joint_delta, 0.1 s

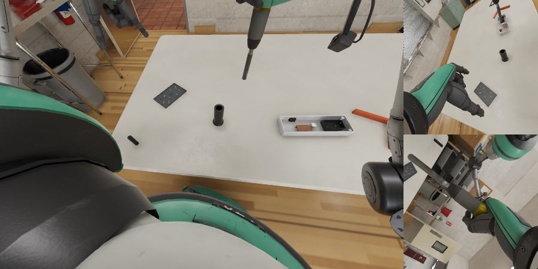R joints 61 12 -31 104 94 -65 -120, 478 123 422, 56 82 -8, -83 55 -10, 0, tips 35 61 104, 20 35 71, 5 35 71, -9 30 66, -21 29 64. L joints 18 65 32 110 94 -103 -22, 401 410 317, 0 -1 -100, -77 64 0, 71, tips 15 12 123, 15 -106 124, 6 -43 74, -10 -41 66, -21 -39 59. Torso joints 230. Base. Head 26 54. Camera 126 31 502, 41 25 -88, 43 -90 -6

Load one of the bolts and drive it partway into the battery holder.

R506496493499493501508500t499502499i501509486m498508486r498510487l500509481 L495494510496498495492500t501500500i500500500m500500500r500500500l501500499 B506471460
